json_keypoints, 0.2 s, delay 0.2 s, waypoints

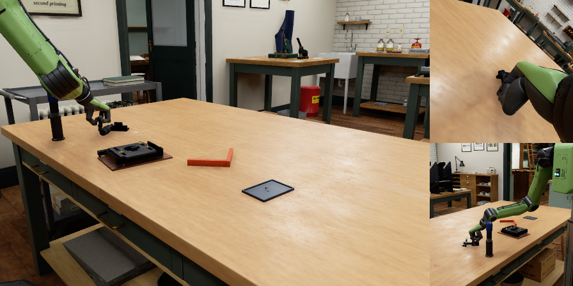R 410 -425 25, 1 0 -100, 63 -78 0, 0, tips 21 44 80, 17 49 125, 7 44 74, -10 40 66. Base. Camera -1083 -529 389, 93 -24 -29, -25 -97 -1
{"arm": {"points": [409.3, -425.2, 145.0, 403.6, -417.5, 25.0, 416.3, -433.0, 25.1], "thumb": [21.0, 44.1, 80.2], "index": [16.9, 49.4, 125.0], "middle": [6.6, 43.7, 73.7], "ring": [-9.8, 39.9, 66.2]}, "base": [0.0, 0.0, 0.000]}

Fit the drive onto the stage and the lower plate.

{"arm": {"points": [400.9, -437.1, 145.3, 395.7, -429.1, 25.2, 407.4, -445.3, 25.3], "thumb": [21.4, 44.2, 79.8], "index": [16.4, 51.7, 126.2], "middle": [6.6, 43.7, 73.2], "ring": [-9.9, 39.8, 66.2]}, "base": [0.7, 0.0, -0.001]}
